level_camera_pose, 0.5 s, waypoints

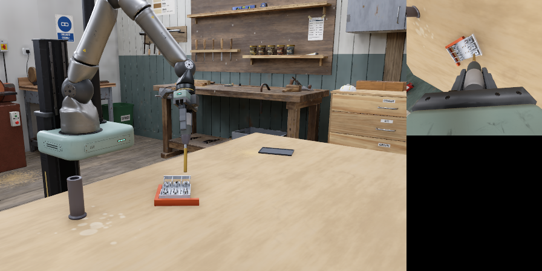R -60 244 1223, 3 89 -45, 34 42 84, 36. Base. Camera 430, 0 22 98, 100 0 0
R485561556503589455534542584036 B500500500

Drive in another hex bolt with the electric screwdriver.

R481556541502599485534513593000
